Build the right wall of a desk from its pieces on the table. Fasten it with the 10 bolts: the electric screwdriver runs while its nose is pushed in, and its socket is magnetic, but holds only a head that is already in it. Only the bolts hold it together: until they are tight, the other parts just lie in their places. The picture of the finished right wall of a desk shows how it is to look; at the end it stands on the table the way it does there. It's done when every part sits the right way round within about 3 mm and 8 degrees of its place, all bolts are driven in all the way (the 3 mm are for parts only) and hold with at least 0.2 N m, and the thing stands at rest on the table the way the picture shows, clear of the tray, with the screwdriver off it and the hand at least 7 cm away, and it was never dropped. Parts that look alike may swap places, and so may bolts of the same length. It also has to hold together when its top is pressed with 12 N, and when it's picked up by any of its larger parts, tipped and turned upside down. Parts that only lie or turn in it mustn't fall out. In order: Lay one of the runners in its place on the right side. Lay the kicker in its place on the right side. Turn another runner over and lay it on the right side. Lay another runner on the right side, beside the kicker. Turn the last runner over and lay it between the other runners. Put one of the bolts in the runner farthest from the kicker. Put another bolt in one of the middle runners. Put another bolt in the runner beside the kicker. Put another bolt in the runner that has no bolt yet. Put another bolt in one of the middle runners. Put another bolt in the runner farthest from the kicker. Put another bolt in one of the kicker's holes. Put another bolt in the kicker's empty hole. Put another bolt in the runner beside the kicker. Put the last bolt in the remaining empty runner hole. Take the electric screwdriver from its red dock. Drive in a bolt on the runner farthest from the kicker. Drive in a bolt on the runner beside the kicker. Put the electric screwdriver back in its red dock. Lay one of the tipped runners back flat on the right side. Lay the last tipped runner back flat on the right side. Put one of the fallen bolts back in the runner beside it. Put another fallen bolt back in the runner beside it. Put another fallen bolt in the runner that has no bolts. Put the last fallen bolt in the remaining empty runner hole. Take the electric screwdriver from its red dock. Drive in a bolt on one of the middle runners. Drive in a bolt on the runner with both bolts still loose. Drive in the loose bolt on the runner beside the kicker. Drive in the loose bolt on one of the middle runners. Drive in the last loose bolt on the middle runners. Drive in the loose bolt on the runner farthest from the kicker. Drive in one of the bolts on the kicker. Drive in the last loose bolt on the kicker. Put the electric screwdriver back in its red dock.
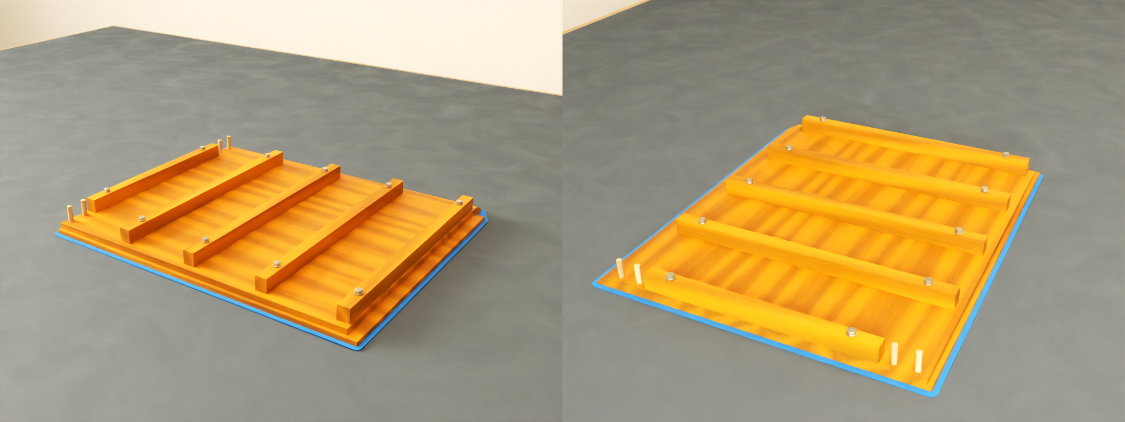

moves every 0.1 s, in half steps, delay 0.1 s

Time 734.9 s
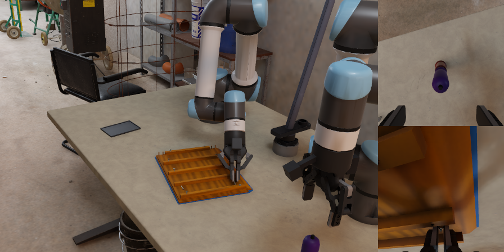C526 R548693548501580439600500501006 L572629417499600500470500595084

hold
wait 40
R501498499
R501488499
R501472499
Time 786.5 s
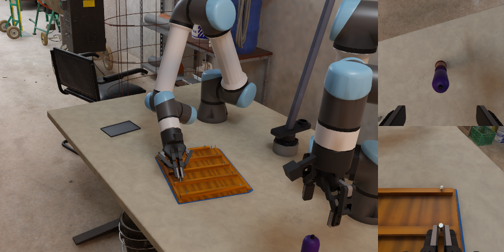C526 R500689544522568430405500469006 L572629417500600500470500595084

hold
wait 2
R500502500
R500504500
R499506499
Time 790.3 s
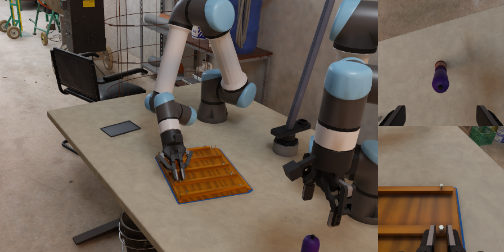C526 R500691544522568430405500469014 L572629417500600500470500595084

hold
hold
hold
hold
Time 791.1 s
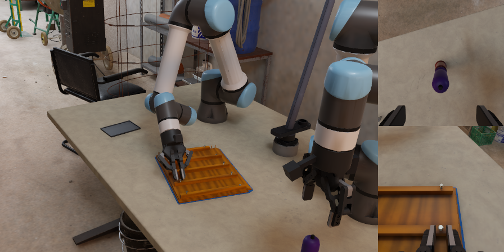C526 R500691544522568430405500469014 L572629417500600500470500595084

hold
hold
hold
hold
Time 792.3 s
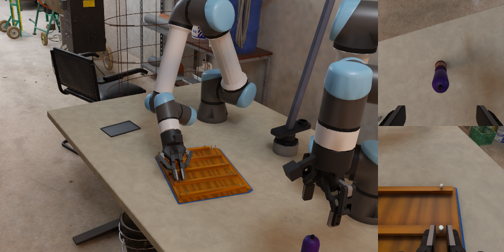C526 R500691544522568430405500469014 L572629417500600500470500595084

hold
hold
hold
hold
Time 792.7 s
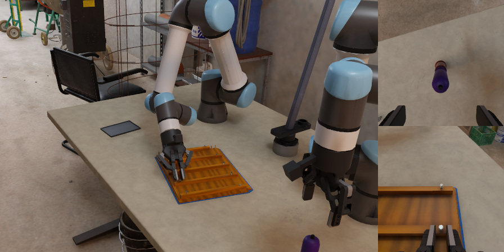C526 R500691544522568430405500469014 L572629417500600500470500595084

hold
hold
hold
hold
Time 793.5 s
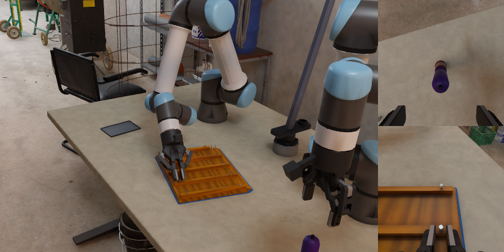C526 R500691544522568430405500469014 L572629417500600500470500595084

hold
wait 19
R500498500 L500502500500498500497
R500490503 L500508500
R500482506 L499518499500500500491
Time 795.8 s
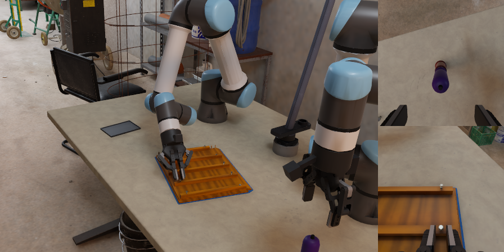C526 R500690544522568430405500469014 L572629417499600500470500595081

R498468510 L497534500
R492460518503498500504 L497546500500500500493
R482458534507498502500 L500554500
R474462552511500503509 L499554499500500500497
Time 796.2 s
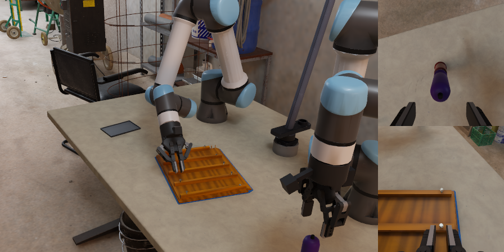C526 R499683547523569431405500469018 L571638417500600500470499595065

R468466569514498506500 L500554500
R460474581517498507507 L500550500
R455478585518498505500 L500544500
R454478586521498506506 L499540501497500500497
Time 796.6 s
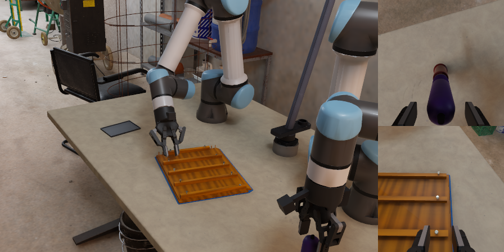C526 R491677563520576438405499468029 L571649416500600501470499595061

R454476589521498506500 L499530501
R454476589522496507507 L500518500
R455478588522496507500 L501506499500500500500
R454478586519498507506 L500500500500500500460
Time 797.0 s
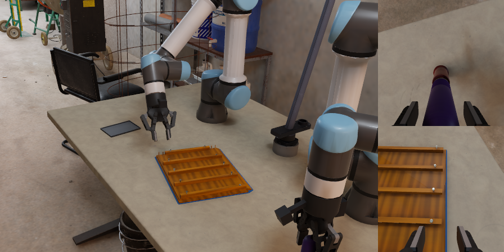C526 R482672582518584449406500466042 L571655416500600500470500595058

R454476589519498507500 L500500500500500500460
R455478588522498507506 L500500500500500500490
R455478588522498507500 L500502500500500500490
R452480588519498507506 L500502500500500500490
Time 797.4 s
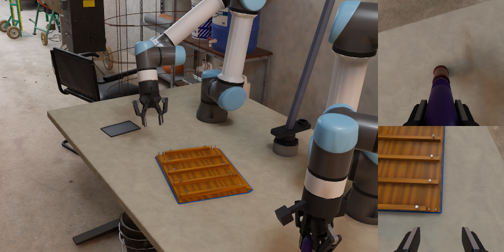C526 R472667601514591461406500465054 L571655416500600500470500595036

R452480588519496507500
R455480588522496507507
R455478588522498507500
R456478589521498508505
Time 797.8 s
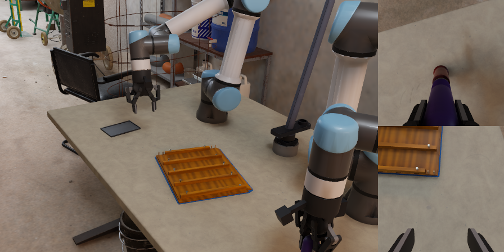C526 R463662620510596474407500463067 L571655416500600500470500595036

R455478591521498508500
R455476591519498507507
R454474589519498507500
R454474584521498508504
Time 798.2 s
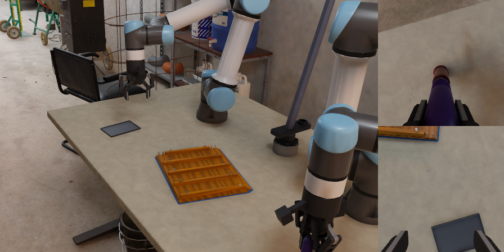C526 R454657640505599486408499462079 L571655416500600500470500595036

R460480578519498507500
R468484566515498505500
R476488548511500503500
R486494529508500503500
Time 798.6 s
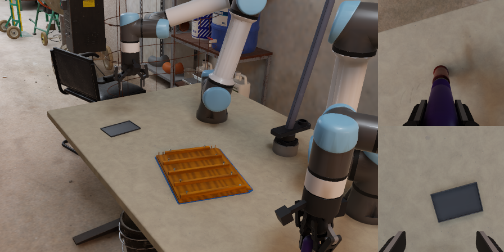C526 R446653655501600497408500461084 L571655416500600500470500595036

R492498512
hold
hold
hold
hold
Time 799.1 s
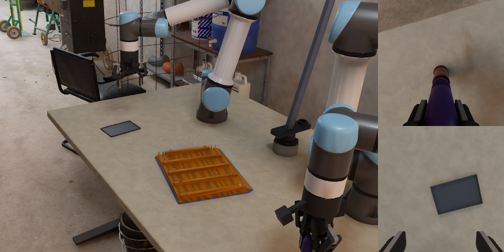C526 R445652658500600500408500461084 L571655416500600500470500595036

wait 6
L500500500
L500492500
L500480500
L499458501
L499438501
L499424501
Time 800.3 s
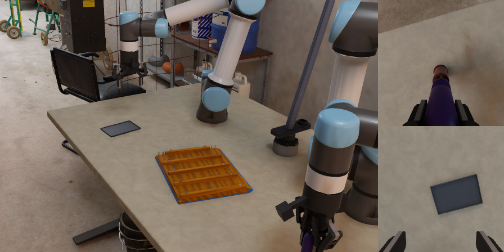C526 R445652658500600500408500461084 L571651417500600500470500595036

L500418500
L499414499
L497416503
L495430518
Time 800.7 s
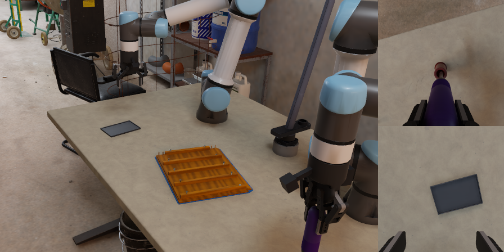C526 R445652658500600500408500461084 L571634417500600500470500595036

L493448538
L488470562
L482488580
L479498594
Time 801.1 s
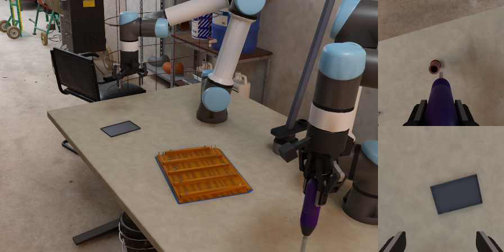C526 R445652658500600500408500461084 L570622425500600500470500595036

L479502596
L481504597
L481504597
L480504595
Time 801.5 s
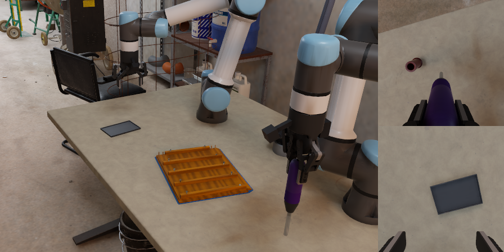C526 R445652658500600500408500461084 L565623446500600500470500595036

L480506592
L482506594
L481504597
L480502598
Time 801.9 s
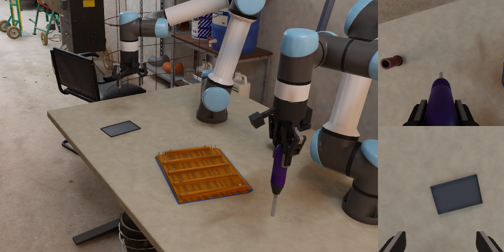C526 R445652658500600500408500461084 L561625466500600500470500595036

L480502595
L480502598
L478502599
L477502598
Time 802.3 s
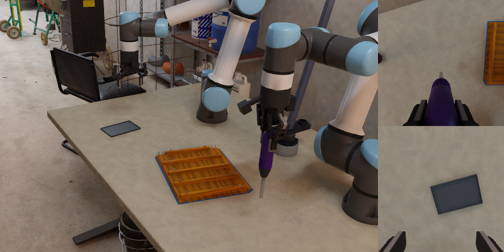C526 R445652658500600500408500461084 L557626488500600500470500595036

L478502599
L480504598
L478506599
L477506598
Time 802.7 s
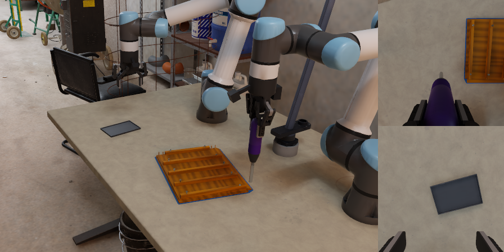C526 R445652658500600500408500461084 L553627510500600500470500595036

L478504599
L479504596
L480504595
L482506594
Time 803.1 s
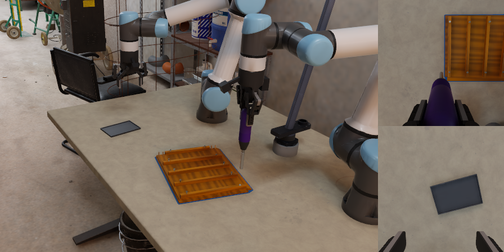C526 R445652658500600500408500461084 L549629531500600500470500595036

L482510591
L481522573
L484534554
L492544531
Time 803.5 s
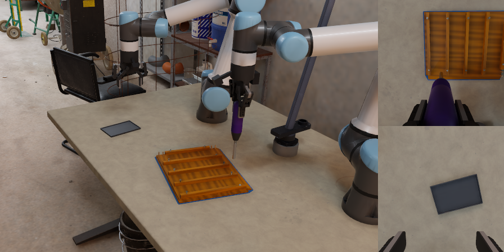C526 R445652658500600500408500461084 L545632550500600500470500595036

L497544511
L497536503
L499524501
L500510500
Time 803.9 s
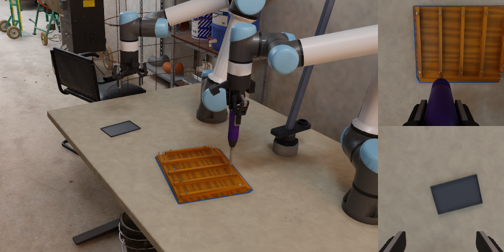C526 R445652658500600500408500461084 L544641555500600500470500595036

hold
hold
hold
hold
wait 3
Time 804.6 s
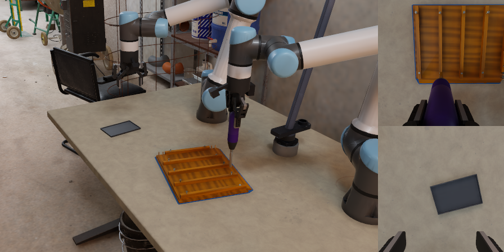C526 R445652658500600500408500461084 L544642555500600501470499595036

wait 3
L501500499
L504504499
L507510499
L508514501
L507516499
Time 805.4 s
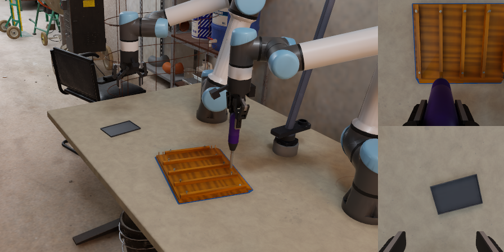C526 R445652658500600500408500461084 L545644554500600501470499595036

L506512500
L503508500
hold
hold
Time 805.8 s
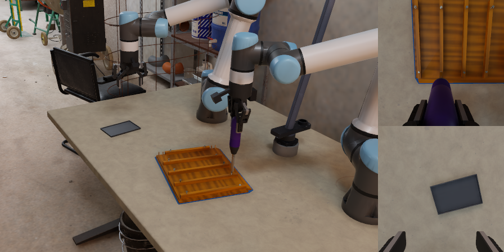C526 R445652658500600500408500461084 L546647554500600501470499595036

hold
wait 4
L500500500
L500502500
L500504500
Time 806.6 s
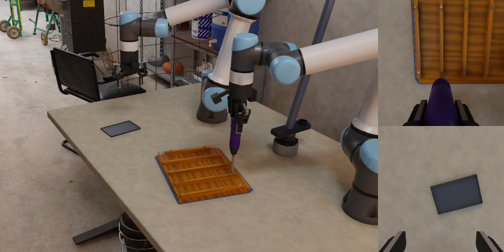C526 R445652658500600500408500461084 L546648554500600501470499595036

L500504500
L500506500
L500506500
L500508500
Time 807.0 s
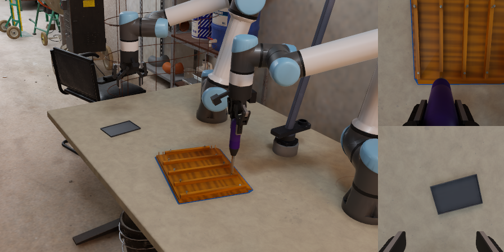C526 R445652658500600500408500461084 L546649554500600501470499595036

hold
hold
L501506499
hold
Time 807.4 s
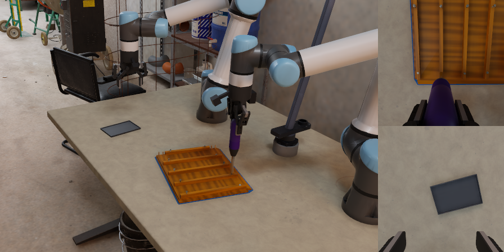C526 R445652658500600500408500461084 L546649554500600501470499595036

L500506500
hold
L501508501
hold
